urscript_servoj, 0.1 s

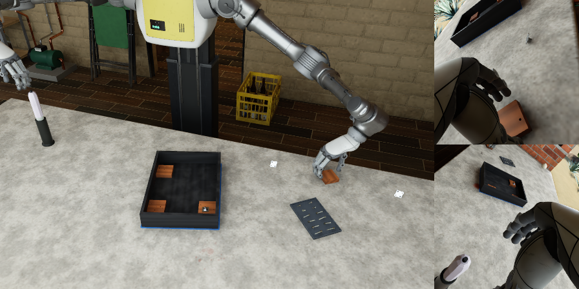R joints 48 78 -36 102 116 -74 -49, 586 -366 294, 0 0 -100, 17 98 0, 79, tips 11 4 134, 25 98 136, 6 99 136, -11 99 131. L joints 0 58 18 65 92 -89 -87, 395 705 32, 0 -1 -100, -55 83 -1, 65, tips 12 -11 134, 24 -92 135, 7 -93 135, -11 -93 131. Torso joints 753. Base. Camera 1455 643 863, -77 -25 -59, -31 95 0
servoj([0.8424, 1.3649, -0.6350, 1.7846, 2.0317, -1.2885, -0.8484]) # right
rq_move(61) # right
set_thumb([0.011, 0.004, 0.134]) # right
set_index([0.025, 0.098, 0.136]) # right
set_middle([0.006, 0.099, 0.136]) # right
set_ring([-0.011, 0.099, 0.131]) # right
servoj([-0.0030, 1.0194, 0.3163, 1.1398, 1.5976, -1.5494, -1.5137]) # left
rq_move(95) # left
set_thumb([0.012, -0.011, 0.134]) # left
set_index([0.024, -0.092, 0.135]) # left
set_middle([0.007, -0.093, 0.135]) # left
set_ring([-0.011, -0.093, 0.131]) # left
set_torso([0.753])
set_base([0.000, 0.000, 0.0000])

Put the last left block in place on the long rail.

set_thumb([0.010, 0.003, 0.134]) # right
servoj([0.0145, 1.0047, 0.3005, 1.1017, 1.5825, -1.5343, -1.5466]) # left
rq_move(169) # left
set_thumb([0.013, -0.036, 0.130]) # left
set_index([0.023, -0.077, 0.134]) # left
set_middle([0.007, -0.084, 0.134]) # left
set_ring([-0.011, -0.091, 0.131]) # left
set_base([0.000, 0.000, -0.0001])
